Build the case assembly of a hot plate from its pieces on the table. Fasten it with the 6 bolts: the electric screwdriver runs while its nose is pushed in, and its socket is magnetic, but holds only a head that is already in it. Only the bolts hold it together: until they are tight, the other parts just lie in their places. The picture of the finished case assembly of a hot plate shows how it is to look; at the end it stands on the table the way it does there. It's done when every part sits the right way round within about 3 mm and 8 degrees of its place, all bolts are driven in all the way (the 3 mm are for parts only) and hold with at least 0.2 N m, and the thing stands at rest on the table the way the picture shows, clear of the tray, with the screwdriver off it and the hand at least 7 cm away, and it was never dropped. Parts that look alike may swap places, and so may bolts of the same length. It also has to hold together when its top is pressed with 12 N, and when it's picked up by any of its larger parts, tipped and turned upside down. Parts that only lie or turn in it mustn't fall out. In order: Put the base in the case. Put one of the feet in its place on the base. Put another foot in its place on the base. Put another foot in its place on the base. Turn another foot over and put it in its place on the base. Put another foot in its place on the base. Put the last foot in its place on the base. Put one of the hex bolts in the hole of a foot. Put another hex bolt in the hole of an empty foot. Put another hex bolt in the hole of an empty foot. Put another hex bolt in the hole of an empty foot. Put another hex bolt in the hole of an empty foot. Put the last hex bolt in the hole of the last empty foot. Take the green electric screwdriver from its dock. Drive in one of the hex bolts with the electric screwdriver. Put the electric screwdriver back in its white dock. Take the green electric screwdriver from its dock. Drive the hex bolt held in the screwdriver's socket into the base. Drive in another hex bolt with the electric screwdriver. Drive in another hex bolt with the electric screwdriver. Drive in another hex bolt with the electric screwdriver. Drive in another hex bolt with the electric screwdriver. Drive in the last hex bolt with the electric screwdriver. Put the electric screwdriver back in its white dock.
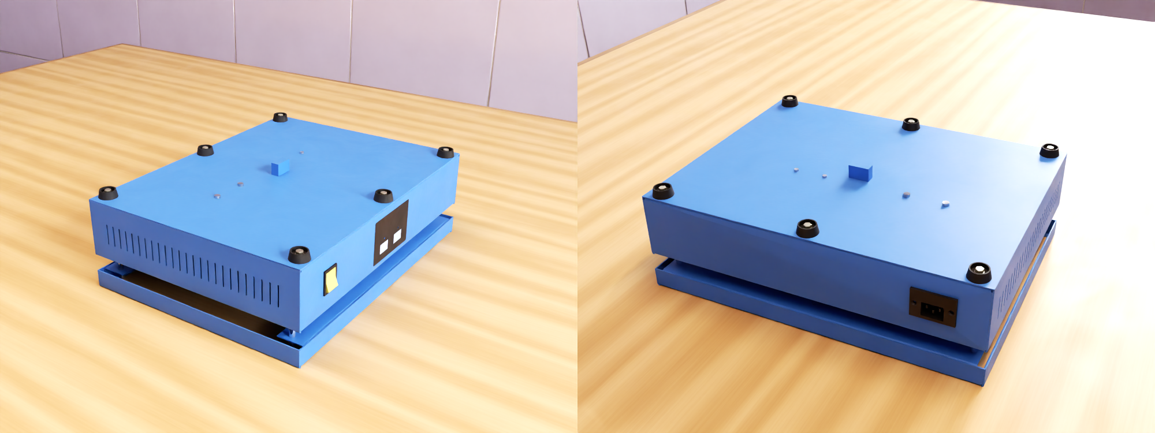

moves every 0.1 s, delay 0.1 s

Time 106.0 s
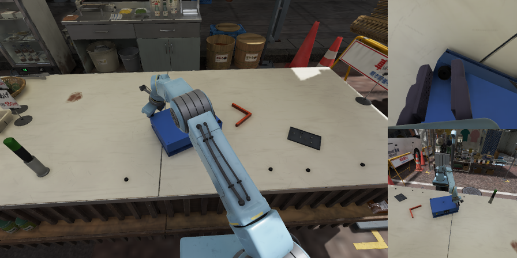C545 R452652426464591519545499589024e504580345

R500499500
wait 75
R500499500500500500504
R500497500
R499495496500497500500
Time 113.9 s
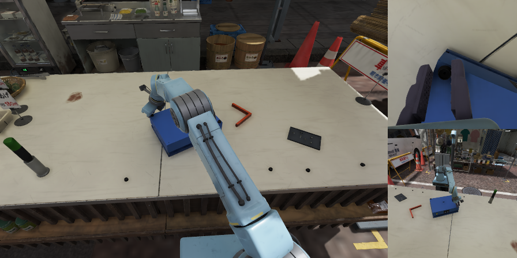C545 R452652426464591519545499589028e504580345

R497495488500492499500
R494498476499486497500
R491503464498479496500
R488506457499475495500
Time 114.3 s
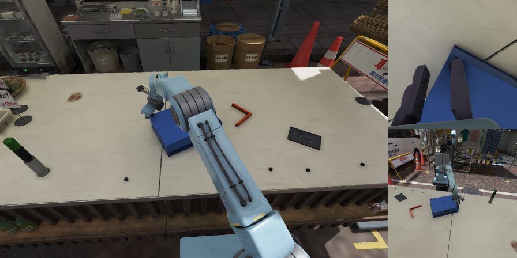C545 R451650418464592512530499595028e504575342

R487507453499473495500
R486507452499472495500
R487508452500472495500
R488508452501473494500
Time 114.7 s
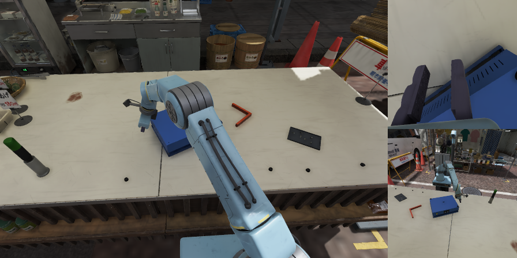C545 R445653398469595497489499599028e501569337

R488507452501473494500
R488508452501472495500
R487509452502472495500
R487508452503472495500
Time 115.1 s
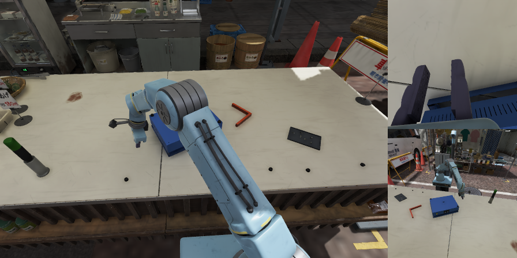C545 R440657377479597488450500586028e496564330

R487507452503473496500
R488508453503474496500
R490510456503476497500
R492513465503480498500
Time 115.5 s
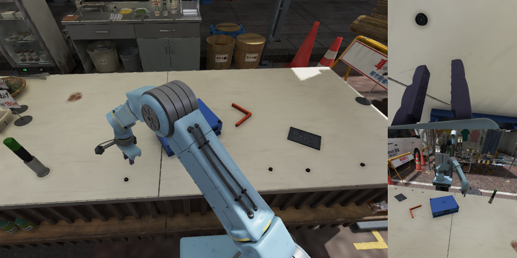C545 R434661357490599487420500560028e490561322

R494516477502487499500
R495516489501493499500
R497512497
R499507500
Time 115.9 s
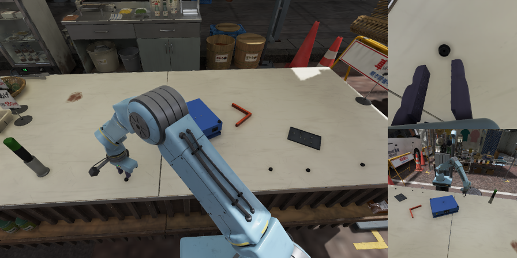C545 R432667348494599488410500544028e486563320

hold
hold
hold
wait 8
R500501500498500501496
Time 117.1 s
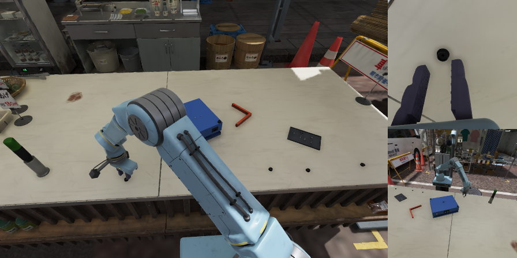C545 R431668348494599488410500544028e486563321

R499503499495500503500
R500504498493500504500e511507517
R500504497492500504500
R500505498491500504500
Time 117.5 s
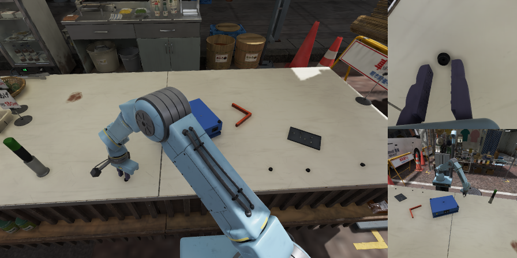C545 R431669347489597479410500545024e490566327

R499505498491500504500
R500504498491500505500
R500504498491500505500
R500505498492500504500
